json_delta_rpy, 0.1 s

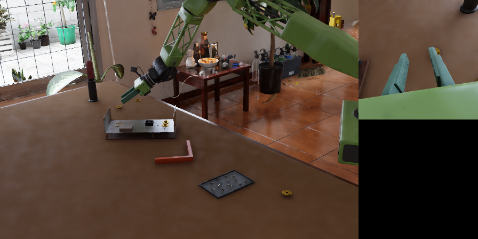R 1111 -149 54, 75 37 -55, 44 -90 0, 42. Base. Camera 209 1467 725, 33 -86 -39, -94 -35 -4

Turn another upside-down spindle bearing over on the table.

{"arm": {"position": {"x": 9.4, "y": -4.8, "z": -1.5}, "rotation": {"roll": 0.7, "pitch": -1.8, "yaw": -2.8}}}
